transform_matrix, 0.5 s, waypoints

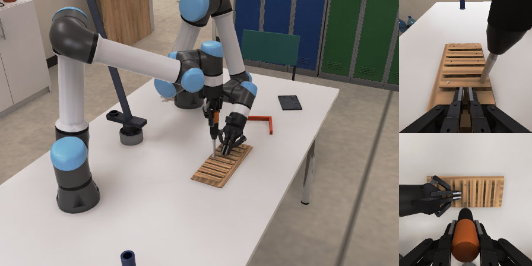R 391 13 196, 2 0 -100, -2 -100 0, 33. L 428 54 40, -2 -77 -64, -100 2 0, 8. Camera 1014 -1300 1013, -40 76 -52, 89 45 -2
right matrix: 1.000 -0.016 0.023 0.391 -0.017 -1.000 0.003 0.013 0.022 -0.004 -1.000 0.196; gripper: 0.033
left matrix: -0.017 -1.000 -0.017 0.428 -0.638 0.024 -0.770 0.054 0.770 -0.002 -0.638 0.040; gripper: 0.008

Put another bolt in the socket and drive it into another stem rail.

right matrix: 1.000 -0.016 0.025 0.391 -0.016 -1.000 0.004 0.013 0.024 -0.004 -1.000 0.218; gripper: 0.015
left matrix: -0.013 -1.000 -0.018 0.428 -0.649 0.022 -0.761 0.056 0.761 0.001 -0.649 0.040; gripper: 0.009
